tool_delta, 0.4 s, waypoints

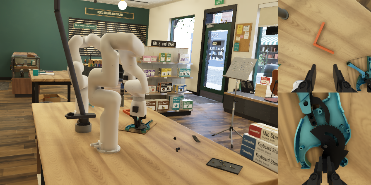R 16 476 1602, 0 100 0, 92 0 -40, 10. L -67 332 2036, 0 100 0, 81 0 -58, 41. Camera 1293, 1 17 99, 100 -6 0

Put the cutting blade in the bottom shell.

R499501499501502499490 L500500500
